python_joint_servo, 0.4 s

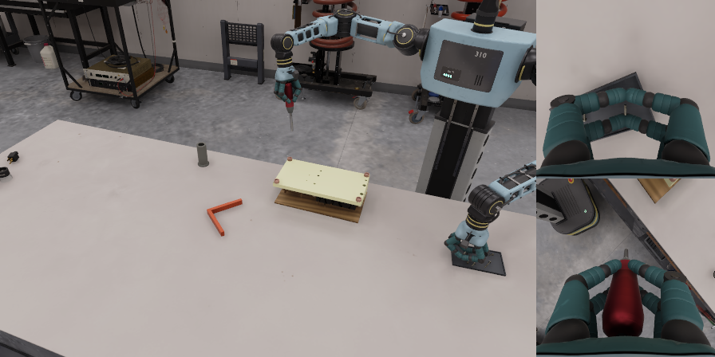R joints 31 96 -38 82 108 -85 9, 384 -555 243, 3 20 -98, 93 -37 -5, 7, tips 19 -13 128, 19 11 128, -19 11 128, -19 -12 128. L joints 52 33 -68 64 62 -74 117, 544 248 18, 2 0 -100, -1 -100 0, 0, tips 19 6 108, 19 -6 108, -19 -5 107, -19 4 107. Torso joints 740. Base. Camera 1567 343 929, -62 -52 -59, -65 76 0
right.servo_j([0.549, 1.674, -0.666, 1.432, 1.882, -1.482, 0.162])
right.gripper.move(0.007)
right.move_thumb(0.019, -0.013, 0.128)
right.move_index(0.019, 0.011, 0.128)
right.move_middle(-0.019, 0.011, 0.128)
right.move_ring(-0.019, -0.012, 0.128)
left.servo_j([0.907, 0.583, -1.192, 1.119, 1.074, -1.297, 2.049])
left.gripper.move(0.000)
left.move_thumb(0.019, 0.006, 0.108)
left.move_index(0.019, -0.006, 0.108)
left.move_middle(-0.019, -0.005, 0.107)
left.move_ring(-0.019, 0.004, 0.107)
torso.move(0.740)
base.move(0.000, 0.000, 0.000)

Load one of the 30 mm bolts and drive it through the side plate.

right.servo_j([0.527, 1.755, -0.828, 1.699, 2.156, -1.237, 0.181])
right.gripper.move(0.000)
right.move_thumb(0.018, -0.009, 0.127)
right.move_index(0.021, 0.001, 0.123)
right.move_middle(-0.017, 0.003, 0.125)
right.move_ring(-0.017, 0.000, 0.122)
left.servo_j([0.894, 0.652, -1.226, 1.222, 1.123, -1.278, 1.510])
left.move_thumb(0.019, 0.005, 0.107)
left.move_index(0.019, -0.003, 0.106)
left.move_middle(-0.019, -0.004, 0.106)
left.move_ring(-0.019, 0.003, 0.106)
